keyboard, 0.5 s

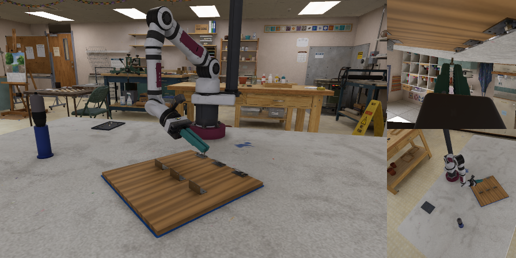R 33 230 661, 67 40 -62, 67 0 74, 5. Camera 295, 0 26 97, 100 -2 0

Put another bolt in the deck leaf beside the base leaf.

> d40 f17 s7 k2 q5 l4
